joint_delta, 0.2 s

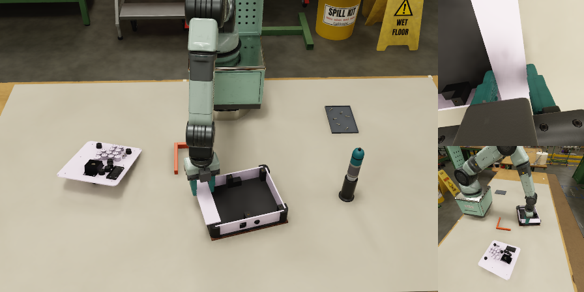R joints 7 52 0 103 0 25 -21, 476 -86 71, 0 0 -100, 25 -97 0, 43. Camera 1419 -57 1168, -71 2 -70, 2 100 0

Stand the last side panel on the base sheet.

R500507500498500495500493
